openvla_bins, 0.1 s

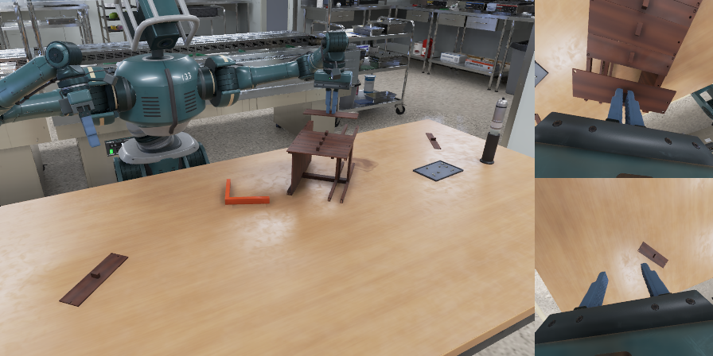R -427 -91 1010, 23 94 24, 44 12 -89, 59. L 205 -222 1323, 1 89 46, -96 -13 27, 7. Base. Camera 621, 0 -89 -45

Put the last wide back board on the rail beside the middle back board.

128 128 128 128 128 128 136 128 130 127 128 128 128 0 128 128 128
